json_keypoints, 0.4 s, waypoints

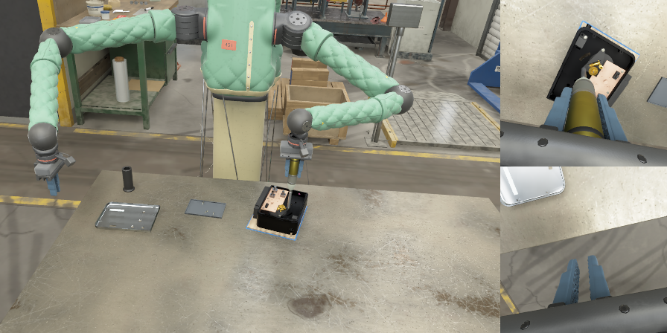R 826 -576 171, 0 0 -100, 100 0 0, 14. L 683 243 219, 0 -1 -100, 0 -100 1, 34. Base. Camera 2036 102 1041, -86 -1 -51, -4 100 5
{"right": {"points": [826.1, -576.0, 291.2, 808.8, -575.6, 171.2, 842.8, -575.7, 171.1]}, "left": {"points": [683.0, 243.5, 339.0, 682.7, 215.8, 219.1, 682.9, 269.6, 218.8]}, "base": [0.0, 0.0, 0.000]}

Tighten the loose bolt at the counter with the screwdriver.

{"right": {"points": [826.1, -575.9, 291.2, 808.8, -575.5, 171.3, 842.8, -575.6, 171.2]}, "left": {"points": [682.2, 242.5, 335.8, 681.8, 231.7, 215.8, 681.9, 252.8, 215.8]}}
